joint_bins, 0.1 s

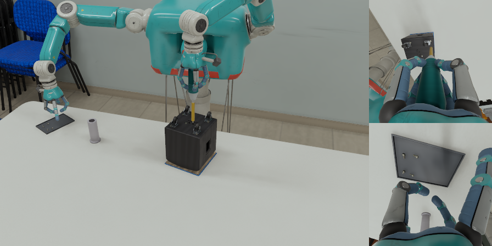R joints 10 97 -44 93 -73 51 56, 313 -595 825, 7 13 -99, -47 88 8, 11, tips 0 -12 111, 96 0 108, 0 13 111, -95 0 110. L joints 132 26 -127 67 -28 73 62, 513 68 1128, 0 0 -100, 93 38 0, 26, tips 0 20 122, 20 0 122, 0 -20 122, -21 0 122. Torso joints 460. Base. Camera 1589 264 1693, -82 -17 -55, -20 98 -1

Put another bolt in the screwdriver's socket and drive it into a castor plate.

137 124 121 119 123 132 155 23 128 128 128 128 128 128 128 128 128 128 128 128 128 128 129 128 127 128 129 23 128 129 129 128 128 128 128 128 128 128 128 128 128 128 128 128
